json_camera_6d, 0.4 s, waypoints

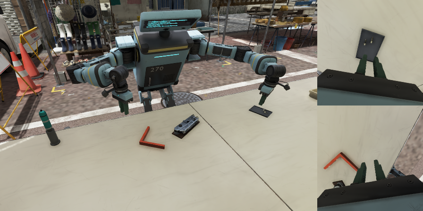R -181 30 955, 2 85 53, -75 -33 57, 24. L 635 -19 1109, -4 82 58, -69 40 -61, 20. Base. Camera 1413, -3 -85 -52
{"right": {"position": [-0.181, 0.030, 0.955], "rotation": [-0.662, 0.406, -0.630, -0.749, -0.334, 0.572], "gripper": 0.024}, "left": {"position": [0.635, -0.019, 1.109], "rotation": [0.725, 0.421, -0.546, -0.688, 0.397, -0.607], "gripper": 0.020}, "base": [0.000, 0.000, 0.000]}

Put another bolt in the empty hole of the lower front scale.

{"right": {"position": [-0.181, 0.030, 0.955], "rotation": [-0.662, 0.406, -0.630, -0.749, -0.334, 0.572], "gripper": 0.024}, "left": {"position": [0.666, -0.010, 1.121], "rotation": [0.702, 0.354, -0.618, -0.711, 0.389, -0.586], "gripper": 0.020}, "base": [0.000, 0.000, 0.000]}
